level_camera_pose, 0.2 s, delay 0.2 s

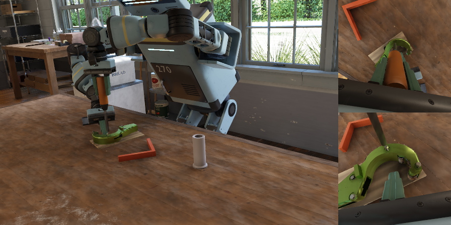R -299 483 1310, 23 64 -73, -95 -1 -31, 0. L -273 293 1256, 1 100 -1, -96 1 27, 32. Base. Camera 1264, -2 30 95, 100 7 0
R425621578523564427405499469000 L432573564501600499404501527032 B500500500

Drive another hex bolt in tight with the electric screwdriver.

R425623578523565428405500470000 L431575564500600499404501527000
